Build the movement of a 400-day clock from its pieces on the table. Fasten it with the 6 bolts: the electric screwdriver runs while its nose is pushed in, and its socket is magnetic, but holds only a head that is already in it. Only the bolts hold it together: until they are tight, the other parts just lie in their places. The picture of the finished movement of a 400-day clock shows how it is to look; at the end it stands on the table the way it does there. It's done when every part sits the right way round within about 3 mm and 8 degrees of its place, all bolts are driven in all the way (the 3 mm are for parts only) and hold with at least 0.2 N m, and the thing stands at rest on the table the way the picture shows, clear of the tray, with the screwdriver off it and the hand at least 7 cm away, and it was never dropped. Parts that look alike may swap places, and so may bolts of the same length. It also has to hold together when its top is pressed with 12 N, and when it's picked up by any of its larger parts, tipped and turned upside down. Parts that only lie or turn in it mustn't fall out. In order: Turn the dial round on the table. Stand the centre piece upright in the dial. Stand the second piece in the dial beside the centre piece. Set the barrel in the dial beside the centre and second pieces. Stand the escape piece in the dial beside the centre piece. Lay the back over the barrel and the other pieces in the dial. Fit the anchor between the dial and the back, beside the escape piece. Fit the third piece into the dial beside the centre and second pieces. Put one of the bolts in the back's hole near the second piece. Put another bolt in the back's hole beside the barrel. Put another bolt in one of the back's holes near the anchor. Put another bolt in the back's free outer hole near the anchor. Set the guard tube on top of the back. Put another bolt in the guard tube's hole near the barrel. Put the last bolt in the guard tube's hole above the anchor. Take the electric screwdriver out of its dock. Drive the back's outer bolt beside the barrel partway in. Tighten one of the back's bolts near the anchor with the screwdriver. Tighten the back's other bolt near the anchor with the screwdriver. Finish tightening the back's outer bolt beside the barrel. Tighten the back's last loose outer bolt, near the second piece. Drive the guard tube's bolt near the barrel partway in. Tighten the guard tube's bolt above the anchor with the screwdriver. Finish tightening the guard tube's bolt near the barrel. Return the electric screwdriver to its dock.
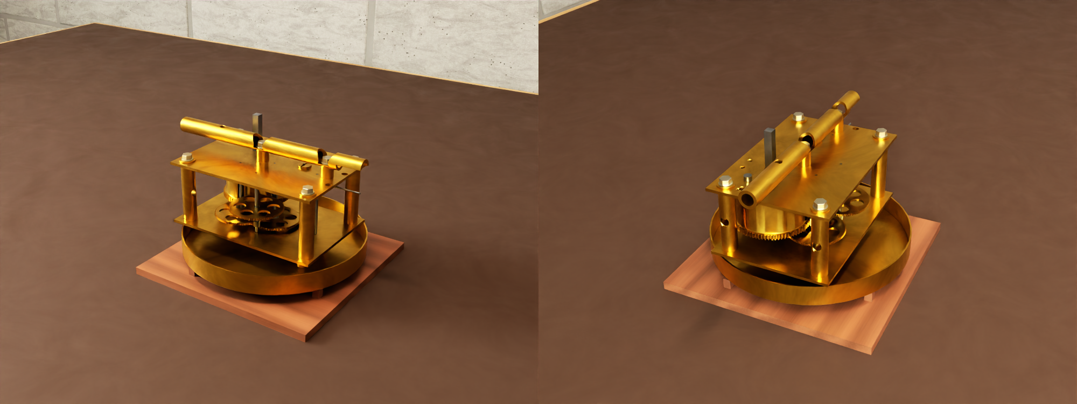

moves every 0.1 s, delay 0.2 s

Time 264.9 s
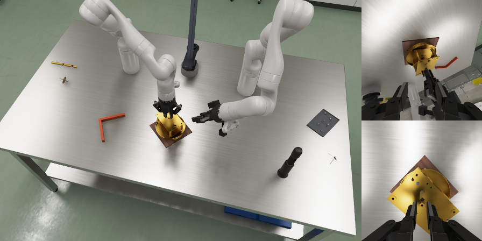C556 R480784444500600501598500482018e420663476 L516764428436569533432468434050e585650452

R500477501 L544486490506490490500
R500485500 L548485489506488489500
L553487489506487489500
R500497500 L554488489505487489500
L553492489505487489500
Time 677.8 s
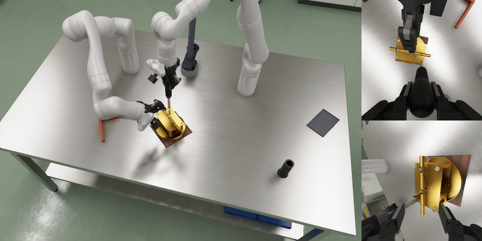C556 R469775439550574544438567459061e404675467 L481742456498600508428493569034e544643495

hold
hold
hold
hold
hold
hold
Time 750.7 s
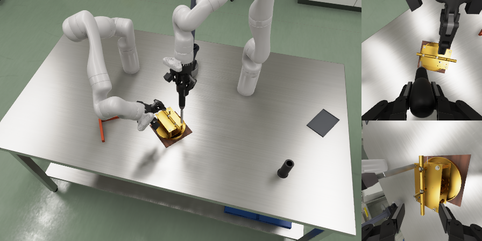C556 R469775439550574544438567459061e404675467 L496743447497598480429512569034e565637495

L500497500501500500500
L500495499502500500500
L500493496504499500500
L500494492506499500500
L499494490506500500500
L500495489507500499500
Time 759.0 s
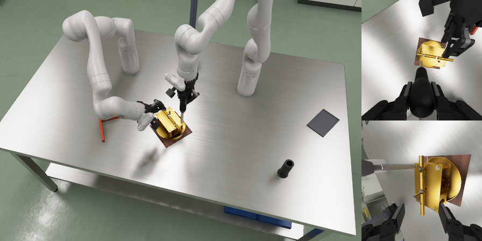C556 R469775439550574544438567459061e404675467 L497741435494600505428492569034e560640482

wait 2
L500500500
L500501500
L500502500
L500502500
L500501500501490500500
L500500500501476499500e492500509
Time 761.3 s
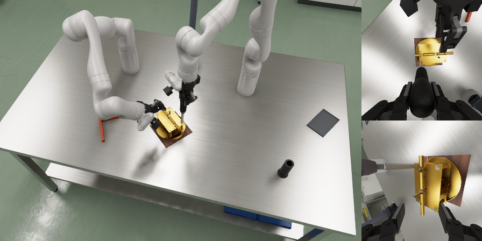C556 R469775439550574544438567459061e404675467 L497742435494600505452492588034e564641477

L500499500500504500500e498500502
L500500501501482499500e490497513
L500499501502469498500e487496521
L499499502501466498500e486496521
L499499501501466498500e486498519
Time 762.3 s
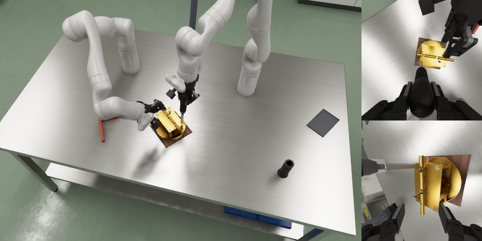C556 R469775439550574544438567459061e404675467 L497742435493600505428492569034e560640482

L500500500
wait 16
L500499500
hold
hold
hold
hold
hold
hold
L499499501500500499500
L497498502499500498500
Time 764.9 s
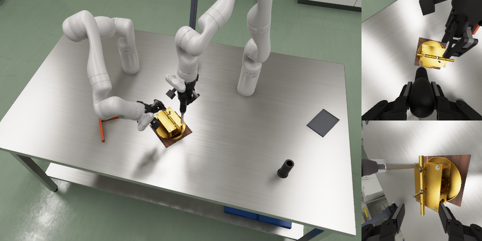C556 R469775439550574544438567459061e404675467 L497742435494600505428492569034e560640482

L496498504498500498500
L495498505497500497500
L496498504
L497498503499500498500
L498499501499500499500
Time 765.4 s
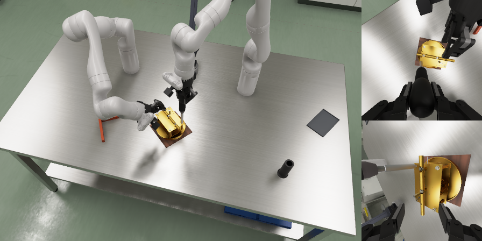C556 R469775439550574544438567459061e404675467 L495742437497600502428497569034e558640483

L499499501
hold
hold
hold
hold
hold
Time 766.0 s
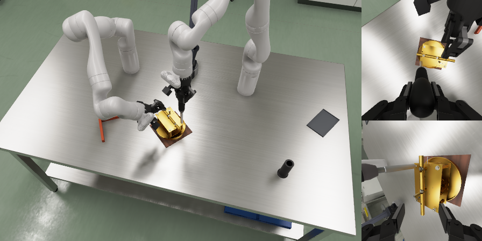C556 R469775439550574544438567459061e404675467 L495742437498600501428498569034e557640484

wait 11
L500500500
L500502500
L500504500
L500505500
L500507500
hold
hold
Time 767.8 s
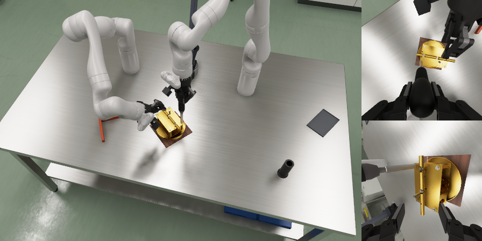C556 R469775439550574544438567459061e404675467 L495742437498600501428498569034e557641483

hold
hold
L500505500
hold
L500505500
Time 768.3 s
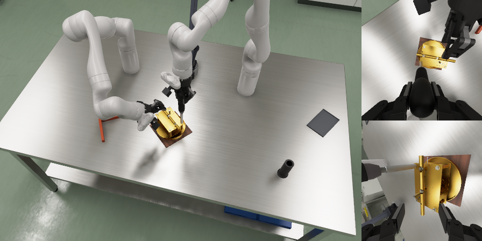C556 R469775439550574544438567459061e404675467 L495743437498600501428498569034e557641483

hold
L500505500
hold
hold
hold
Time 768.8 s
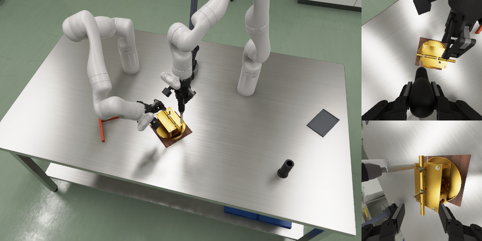C556 R469775439550574544438567459061e404675467 L495743437499600501428498569034e557641483

L501505500
hold
L500505500
L500505500
hold
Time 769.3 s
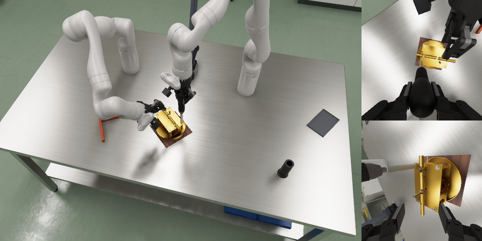C556 R469775439550574544438567459061e404675467 L495743437498600501428498569034e557641483

hold
hold
L500505500
hold
hold
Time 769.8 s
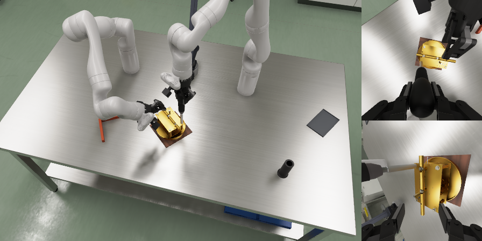C556 R469775439550574544438567459061e404675467 L495744437499600501428498569034e556641483

hold
L501505500
hold
L500505500
L500505500
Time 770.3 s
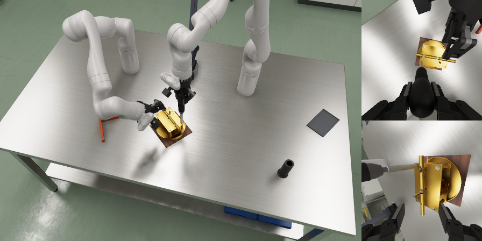C556 R469775439550574544438567459061e404675467 L495744437499600501428498569034e556641483

hold
hold
hold
L500505500
hold
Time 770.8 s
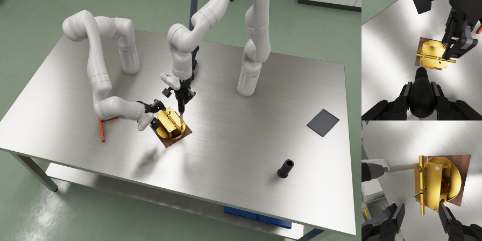C556 R469775439550574544438567459061e404675467 L495744437499600501428498569034e556641483

hold
L501505500
L501506501
hold
L500505500
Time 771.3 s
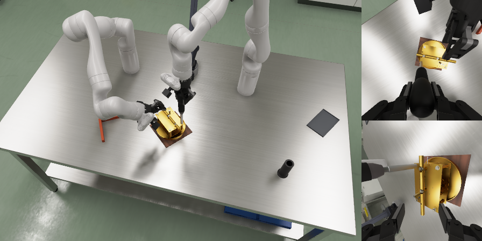C556 R469775439550574544438567459061e404675467 L495744437499600501427498569034e556641483

L500505500
hold
hold
Le508501489
hold
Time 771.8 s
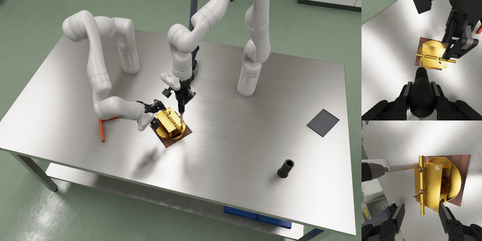C556 R469775439550574544438567459061e404675467 L495744437499600501428498569034e556641483

hold
hold
hold
hold
hold
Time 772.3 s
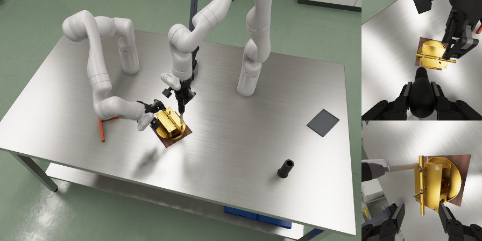C556 R469775439550574544438567459061e404675467 L495744437499600501428498569034e558641480

hold
hold
hold
hold
hold
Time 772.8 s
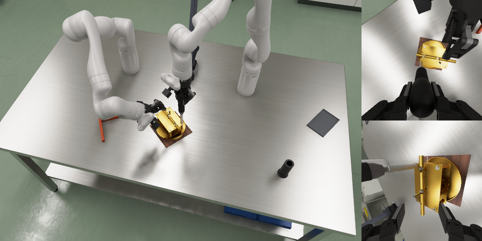C556 R469775439550574544438567459061e404675467 L495744437499600501428498569034e558641480

hold
hold
hold
hold
hold
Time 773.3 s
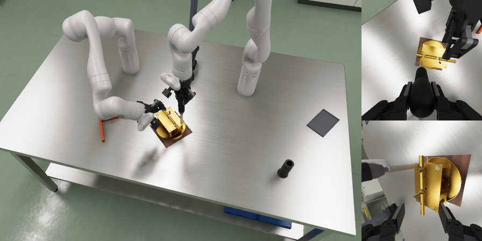C556 R469775439550574544438567459061e404675467 L495744437499600501428498569034e558641480

hold
hold
hold
hold
hold
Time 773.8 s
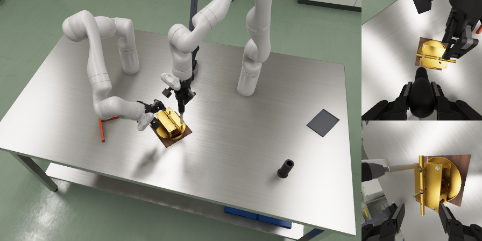C556 R469775439550574544438567459061e404675467 L495744437499600501428498569034e558641480

hold
hold
hold
hold
hold
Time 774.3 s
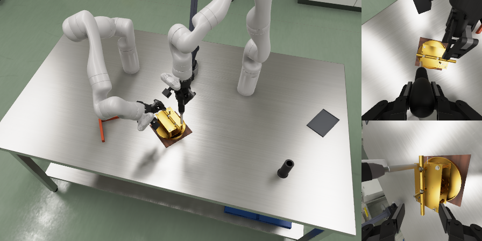C556 R469775439550574544438567459061e404675467 L495744437499600501428498569034e558641480

hold
hold
hold
L500504500
L500502500
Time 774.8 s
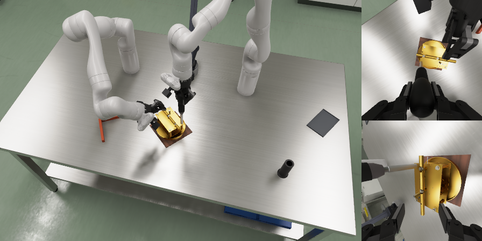C556 R469775439550574544438567459061e404675467 L495744437499600501428498569034e558641480

L500501501
L500499501
L500497501
L500495501
L500490501
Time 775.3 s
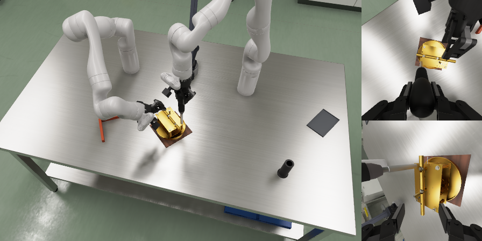C556 R469775439550574544438567459061e404675467 L495743437499600501428498569034e559641480

L499485502
L495485508
L490488517
L484490525
L483494530
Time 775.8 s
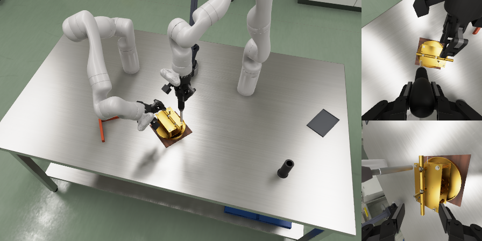C556 R469775439550574544438567459061e404675467 L494739438499600501428498569034e559640482

L482496531
L483497529
L484498527
L485501526
L489503518
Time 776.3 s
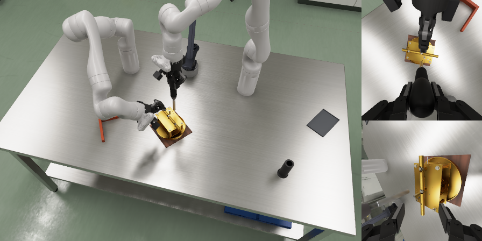C556 R469775439550574544438567459061e404675467 L485736453498600500428499569034e557640485

L495504508
L499504501
hold
hold
L501500500
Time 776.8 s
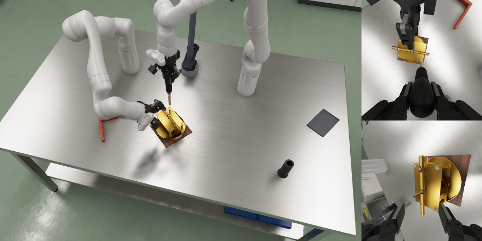C556 R469775439550574544438567459061e404675467 L481738460498600501428499569034e555640486

hold
hold
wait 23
L500500500
L498504498
L496508496
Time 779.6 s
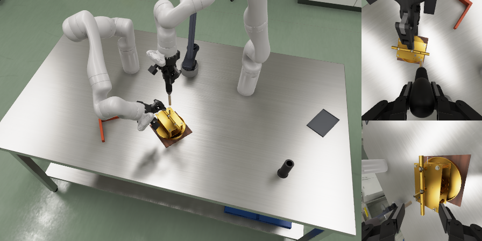C556 R469775439550574544438567459061e404675467 L481738460498600501428498569034e555640486

L496508496
hold
hold
hold
hold
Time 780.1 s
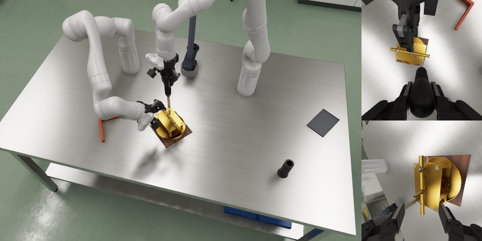C556 R469775439550574544438567459061e404675467 L480741459499600501428499569034e553641485

hold
L500501500
L500504500
L500506500
L500506500
L500507500
hold
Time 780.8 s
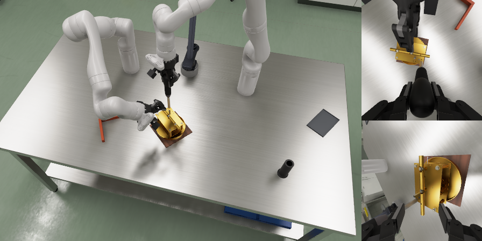C556 R469775439550574544438567459061e404675467 L480742459499600501428499569034e553641485

hold
L500505499
hold
L500504500
L500505500
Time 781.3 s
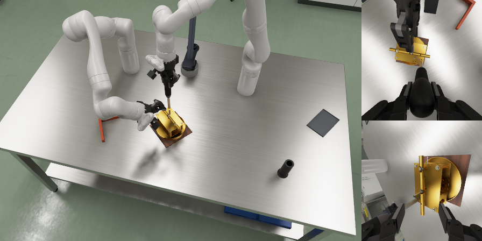C556 R469775439550574544438567459061e404675467 L480743459499600501428499569034e553641485

L500505500
hold
L500505500
L500505500
L500506500
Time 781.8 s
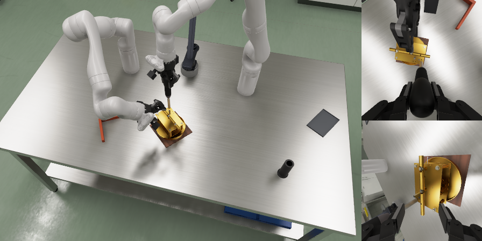C556 R469775439550574544438567459061e404675467 L480743459499600501428499569034e552642485

hold
hold
hold
L500505500
hold
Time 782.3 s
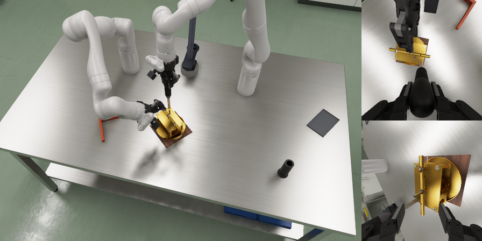C556 R469775439550574544438567459061e404675467 L479744459499600501428499569034e552642485

L500506500
hold
hold
hold
hold
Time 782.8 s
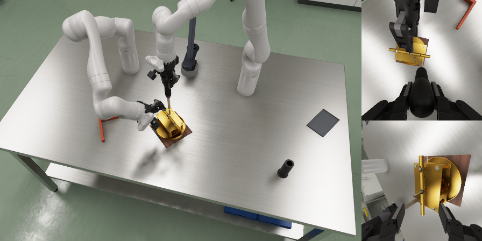C556 R469775439550574544438567459061e404675467 L479744459499600501428499569034e552642484

hold
L500505500
hold
L500506500
hold
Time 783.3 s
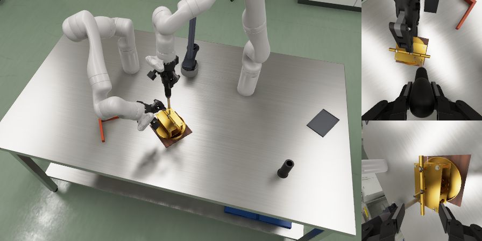C556 R469775439550574544438567459061e404675467 L479744459499600501428499569034e552642484

hold
hold
hold
hold
hold
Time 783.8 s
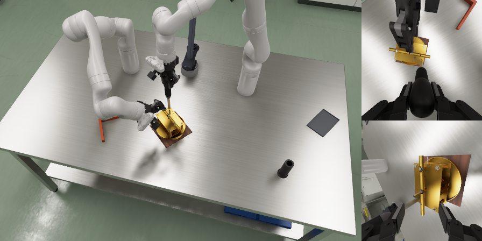C556 R469775439550574544438567459061e404675467 L479744459499600501428499569034e552642484

hold
L500506500
hold
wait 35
L500504500
L500503500
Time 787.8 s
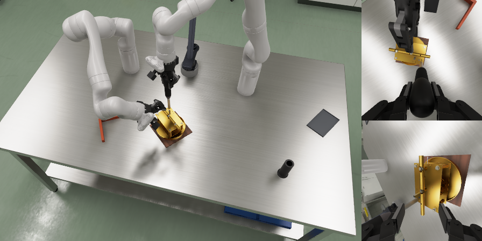C556 R469775439550574544438567459061e404675467 L479744459499600501428499569034e552642484

L500501500
L500500500
L500498500
L500496500
L500491500
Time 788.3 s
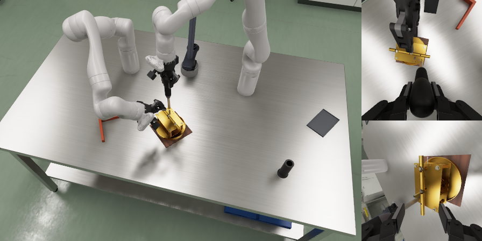C556 R469775439550574544438567459061e404675467 L479744459499600501428499569034e552642485

L499484499
L496482497
L492488495
L485492491
L477494486
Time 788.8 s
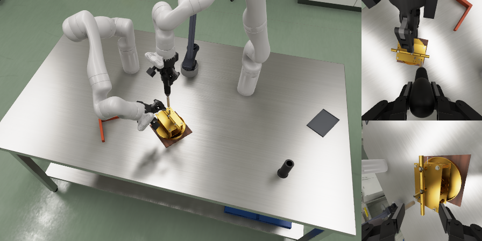C556 R469775439550574544438567459061e404675467 L479739459498600500428498570034e553641485

L476496485
L479499487
L485501491
L493504495
L498505498
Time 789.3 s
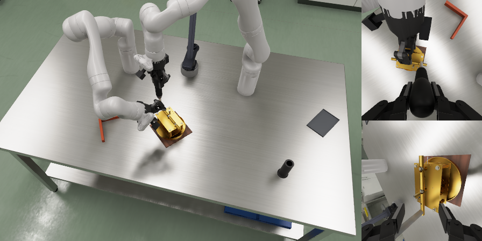C556 R469775439550574544438567459061e404675467 L469736452499600501428498569034e544646480

L500503500
hold
hold
hold
hold
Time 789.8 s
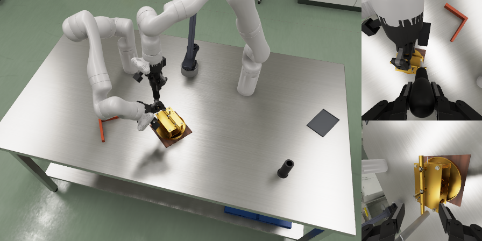C556 R469775439550574544438567459061e404675467 L467738451499600501428498569034e542647479

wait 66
L499500499
L497505497
L495508495
L497506497
L499501499
hold
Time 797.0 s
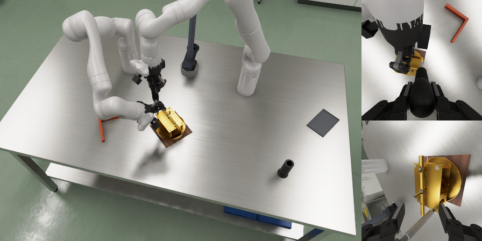C556 R469775439550574544438567459061e404675467 L466741450499600501428499569034e540648478

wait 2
L500499500
L500502500
L500504500
L500506500
L499506500
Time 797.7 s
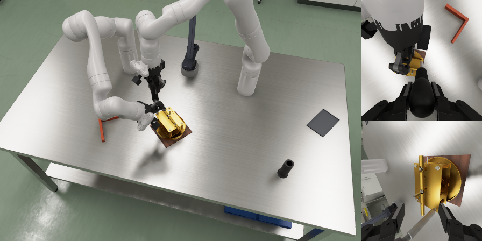C556 R469775439550574544438567459061e404675467 L466741450498600501428498569034e540648477

L500507500
L500506500
hold
L500506499
hold
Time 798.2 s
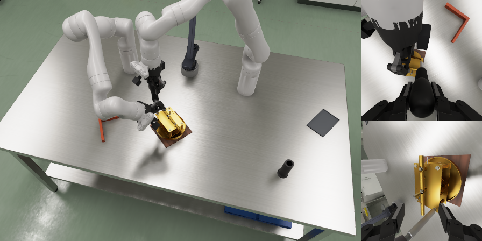C556 R469775439550574544438567459061e404675467 L466742450499600501428498570034e540648477

hold
L500505500
L500505500
L500506500
L500506500
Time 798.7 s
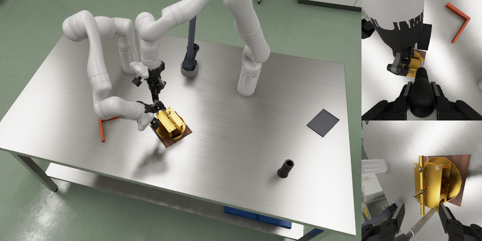C556 R469775439550574544438567459061e404675467 L466743450499600501428499569034e540648477

hold
L500506500
L500506500
L500507500
hold
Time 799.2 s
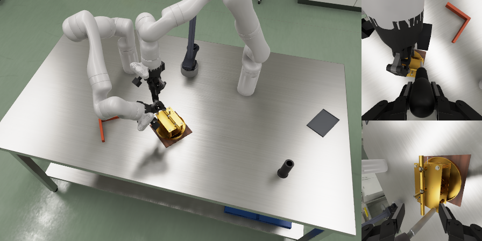C556 R469775439550574544438567459061e404675467 L466743450499600501428499569034e540648477

hold
hold
L500506500
hold
L500507500
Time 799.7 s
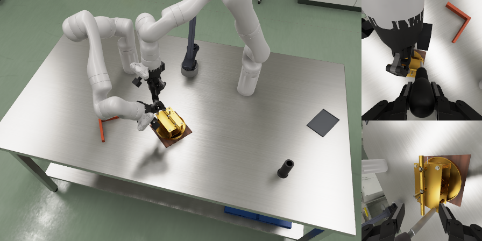C556 R469775439550574544438567459061e404675467 L466744450499600501428499569034e540648477

hold
hold
hold
hold
hold
